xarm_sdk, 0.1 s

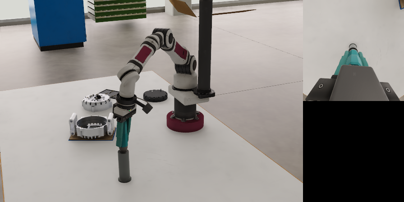R 397 335 913, 9 -12 -99, -79 -62 0, 31. Camera 748 1583 1561, -32 -87 -36, -93 36 -2
arm.set_servo_cartesian([396.6, 335.4, 913.3, 179.9, -8.9, -51.9])
arm.set_gripper_position(328)

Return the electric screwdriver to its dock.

arm.set_servo_cartesian([396.6, 335.4, 910.3, 179.9, -8.9, -51.9])
arm.set_gripper_position(0)
